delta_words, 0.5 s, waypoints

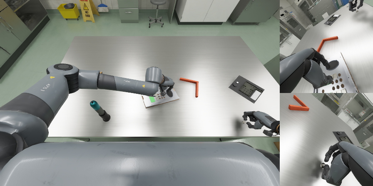R 639 632 166, 0 100 1, 15 -1 99, 0, tips 17 35 108, 25 58 109, 6 44 75, -13 40 67. L 162 577 352, 0 100 -1, -87 -1 -50, 11, tips 17 -27 124, 25 -65 125, 6 -44 75, -13 -41 67. Base. Head 0 60. Camera 647, 0 87 50, 100 0 0

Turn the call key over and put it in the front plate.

R right 2 down 9 near 1 open 1t500500500i500500499m500500500r500500500 L right 0t500500500i500500500m500500499r500500500 E499500
